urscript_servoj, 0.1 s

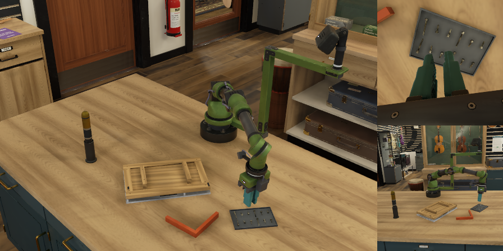R joints -50 66 10 31 -46 107 -60, 361 463 89, -2 -10 -100, -99 14 0, 15. Camera 1329 1145 1051, -61 -61 -50, -71 70 0
servoj([-0.8766, 1.1533, 0.1785, 0.5477, -0.7962, 1.8622, -1.0448])
rq_move(214)

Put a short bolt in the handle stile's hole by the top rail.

servoj([-0.8730, 1.1545, 0.1761, 0.5595, -0.7563, 1.8152, -0.8696])
